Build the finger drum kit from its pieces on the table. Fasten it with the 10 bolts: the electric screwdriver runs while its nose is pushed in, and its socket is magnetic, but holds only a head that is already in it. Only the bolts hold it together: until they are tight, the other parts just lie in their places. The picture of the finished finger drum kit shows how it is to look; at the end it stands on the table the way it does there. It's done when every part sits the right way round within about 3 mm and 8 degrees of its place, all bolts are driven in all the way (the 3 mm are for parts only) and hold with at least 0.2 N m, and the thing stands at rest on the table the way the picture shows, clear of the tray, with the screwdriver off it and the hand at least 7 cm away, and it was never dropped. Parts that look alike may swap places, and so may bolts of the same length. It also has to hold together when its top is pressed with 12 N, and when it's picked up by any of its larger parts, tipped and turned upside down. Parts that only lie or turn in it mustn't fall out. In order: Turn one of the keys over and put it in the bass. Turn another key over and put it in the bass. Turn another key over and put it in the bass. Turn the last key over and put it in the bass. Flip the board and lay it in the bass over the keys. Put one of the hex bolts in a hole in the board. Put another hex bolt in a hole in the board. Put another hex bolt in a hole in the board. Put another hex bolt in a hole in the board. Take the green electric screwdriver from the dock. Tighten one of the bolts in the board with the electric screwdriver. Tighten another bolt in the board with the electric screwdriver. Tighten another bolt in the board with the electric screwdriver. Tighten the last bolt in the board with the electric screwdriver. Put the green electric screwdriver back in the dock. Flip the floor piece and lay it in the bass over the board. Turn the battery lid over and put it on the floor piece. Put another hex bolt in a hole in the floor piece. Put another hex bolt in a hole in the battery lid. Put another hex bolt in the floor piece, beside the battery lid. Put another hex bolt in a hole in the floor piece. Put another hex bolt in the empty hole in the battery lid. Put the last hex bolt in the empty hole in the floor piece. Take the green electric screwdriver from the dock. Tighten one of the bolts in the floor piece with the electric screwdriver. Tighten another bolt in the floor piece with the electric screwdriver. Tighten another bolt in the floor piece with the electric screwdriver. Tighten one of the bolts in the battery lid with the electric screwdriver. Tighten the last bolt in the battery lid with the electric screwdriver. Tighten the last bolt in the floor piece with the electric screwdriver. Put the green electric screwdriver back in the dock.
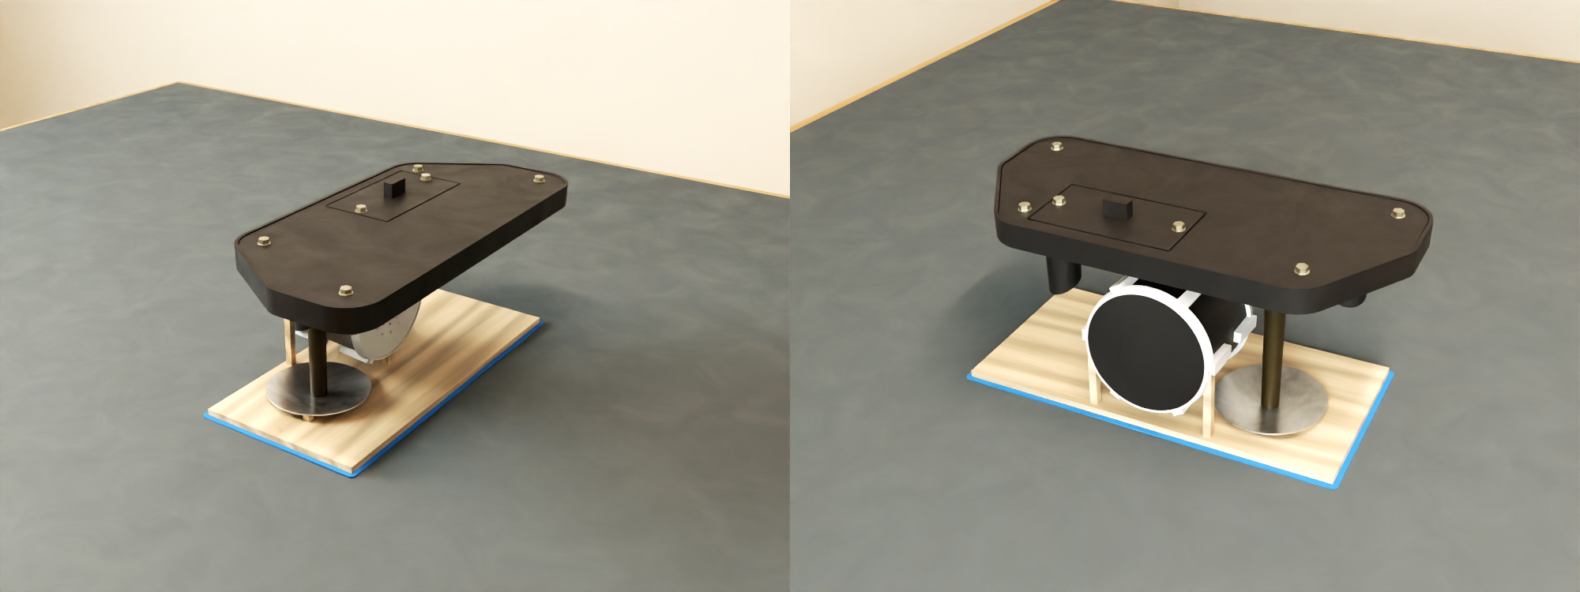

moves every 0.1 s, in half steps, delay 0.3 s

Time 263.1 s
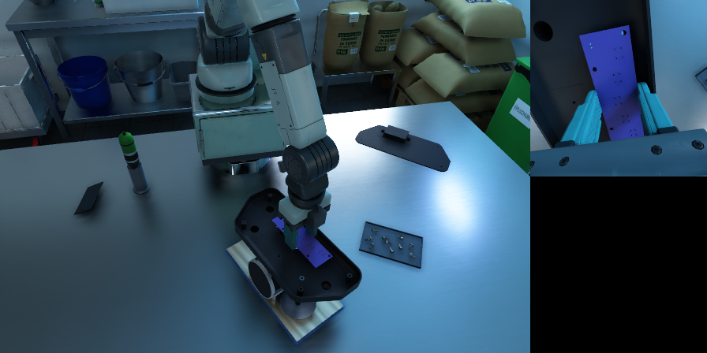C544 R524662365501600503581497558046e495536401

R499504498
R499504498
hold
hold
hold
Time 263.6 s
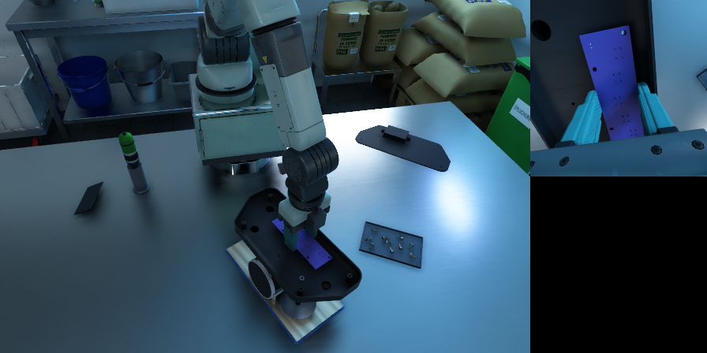C544 R524663365501600502581497558046e495537401

hold
hold
hold
R500500503
R500498503
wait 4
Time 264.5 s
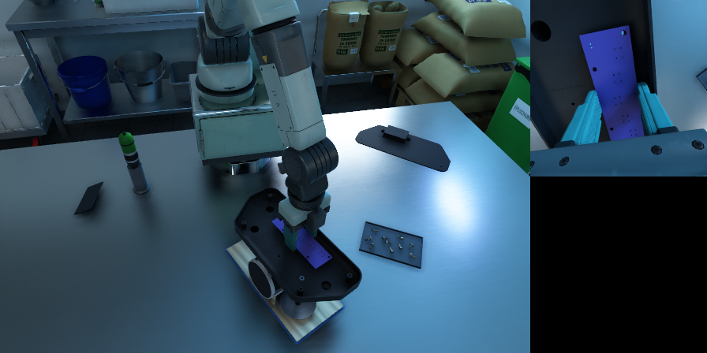C544 R524662365502600502581497558046e495536401

hold
R498498501
R498486501
R497470500498500501500
R499462498497498503500
R502466499497498503500
R502478499
R500492500498500501500
hold
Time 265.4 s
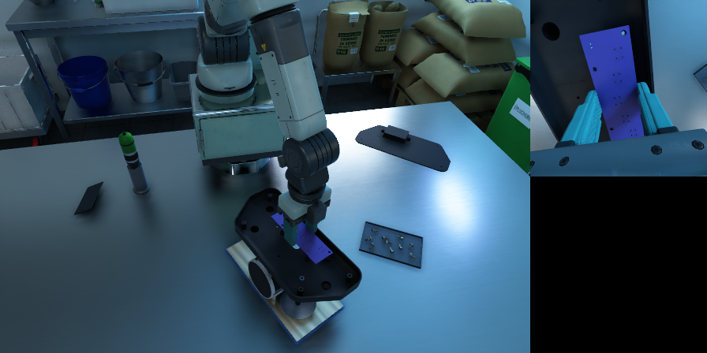C544 R523657365501600501581499559046e495533404

hold
hold
hold
hold
hold
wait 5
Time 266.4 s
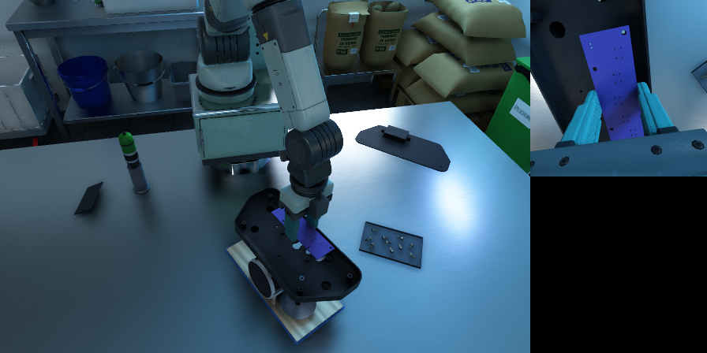C544 R523655365500600500581500559046e495531406

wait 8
R500502500
R502508499502500499500
R502516499
R501522502502502499500
R501524502503502497500
R500522500
R502518499502500499500
R503510500
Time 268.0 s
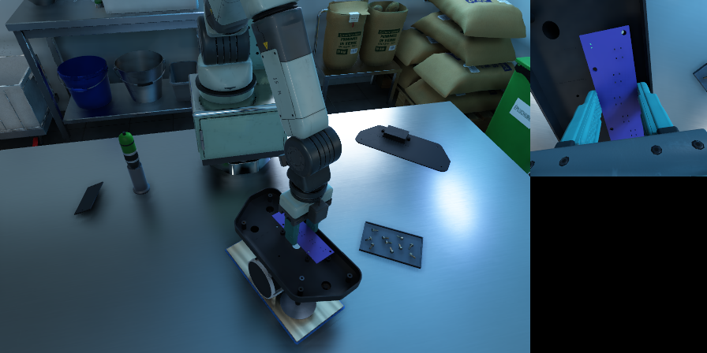C544 R524658365500600501581499558046e495533404

hold
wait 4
R498500501
hold
R500502500
R500504500
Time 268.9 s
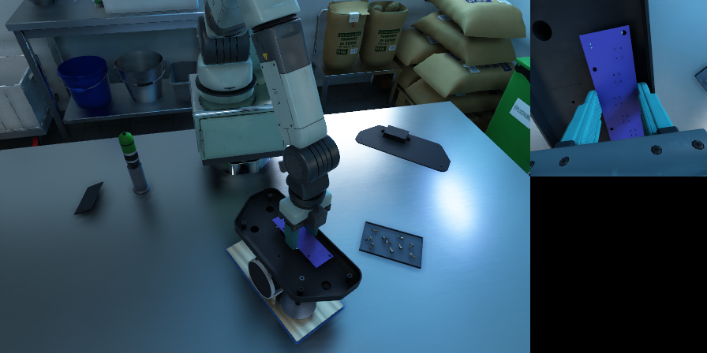C544 R524661365501600502581497558046e495536401

R500504500
R499504498
R499506498
R500500500
hold
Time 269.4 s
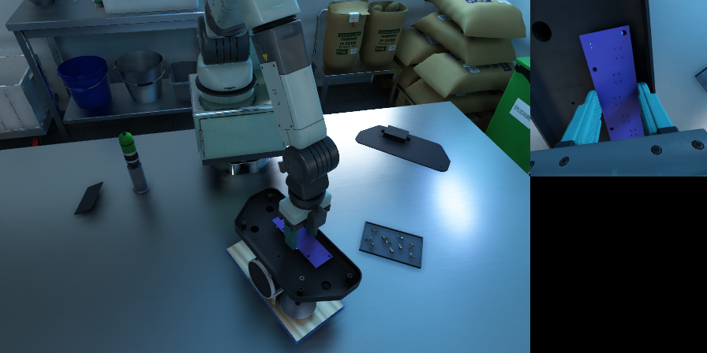C544 R524662365501600503581497558046e495536401

hold
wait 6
R498498501
hold
hold
hold
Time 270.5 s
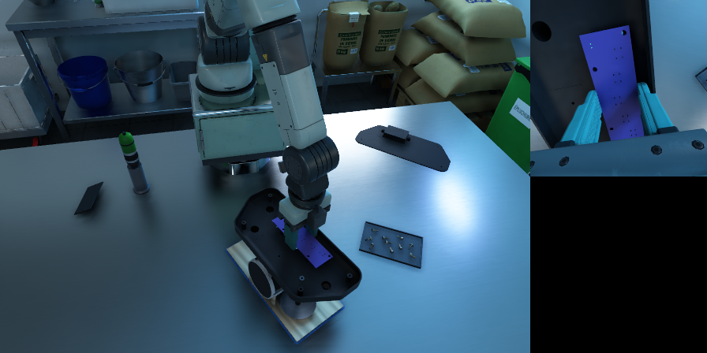C544 R524662365502600502581497558046e495536401

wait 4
R500500497
hold
R500502500
R498504501
R498504501
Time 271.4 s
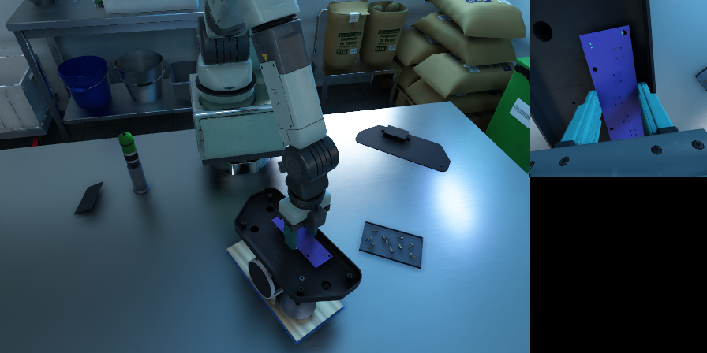C544 R524662365501600502581497558046e495536401

R498506501
hold
R500500500
hold
hold
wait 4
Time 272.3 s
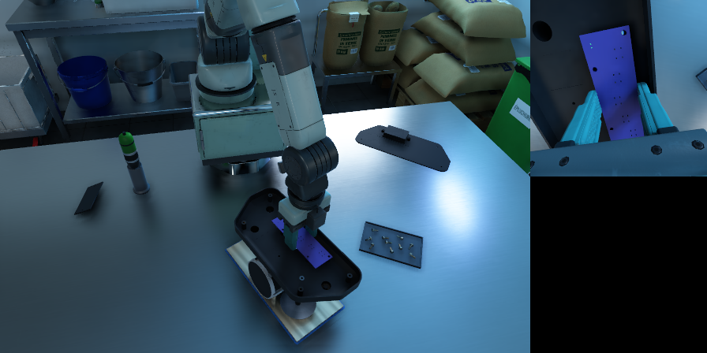C544 R524662365502600502581497558046e495536401

hold
hold
R500502500
R500504500
hold
hold
R498502501
hold
R498504501
hold
hold
R500504500
hold
R500502500
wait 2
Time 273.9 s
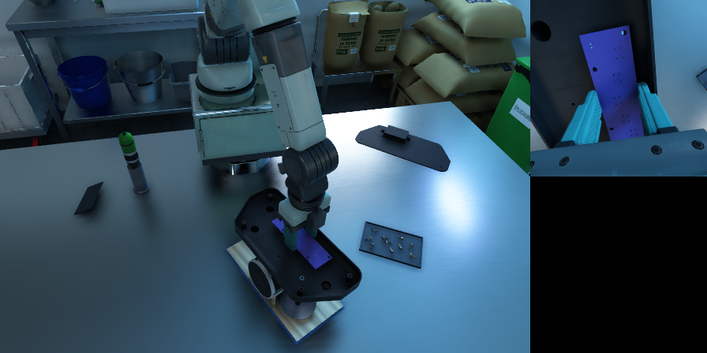C544 R524663365501600503581497558046e495537401

hold
R499504498
R497504500
R498502501
R500502503
R501502504
R503504503
hold
R503502500
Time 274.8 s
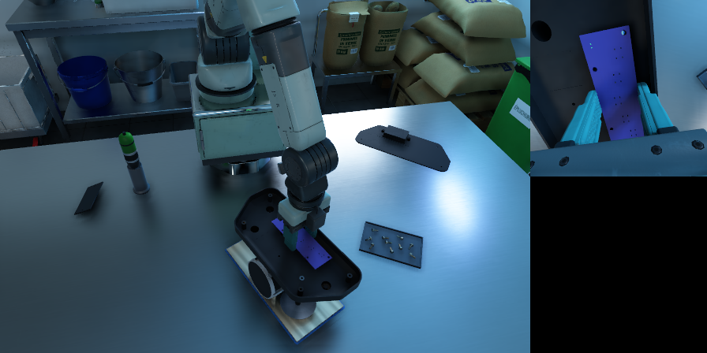C544 R524663365502600502581497558046e496536401

hold
R502502499
R500504497
R497504497
R497502497
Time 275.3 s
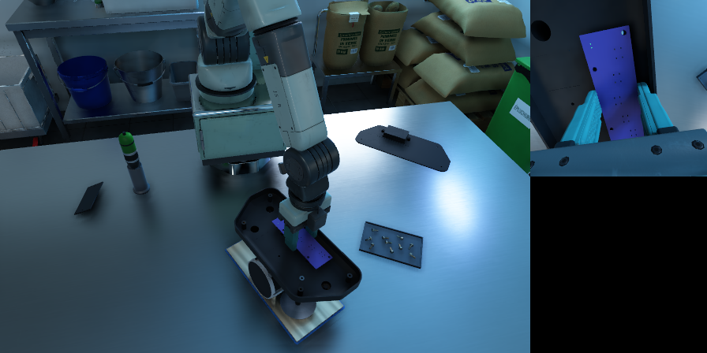C544 R524663365501600503581498558046e496537401

hold
R497502500
R496502501
R497502503
R497504505
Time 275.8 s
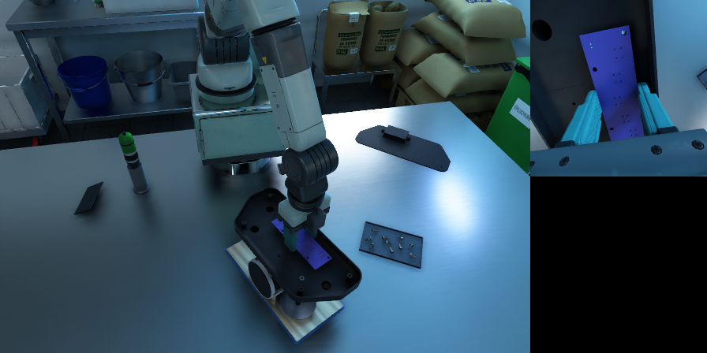C544 R524663365501600503581497558046e495537401

R496502508501500502500
hold
R498504507
R498504504
R500504503
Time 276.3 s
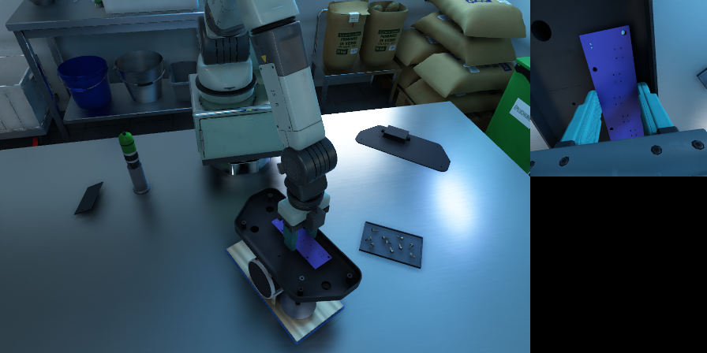C544 R524663365502600502581497558046e495536401

R500504500
R502504499
hold
R502502499
hold
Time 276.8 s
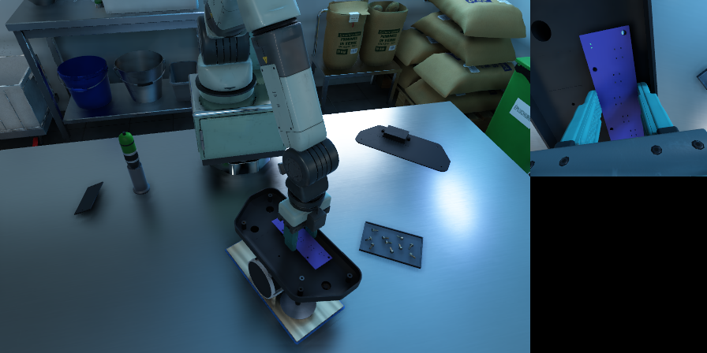C544 R524663365501600503581497558046e496537401

hold
hold
R503502500
R504502499
R507502499
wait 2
R504502499
R502502499
R500502500500498500500
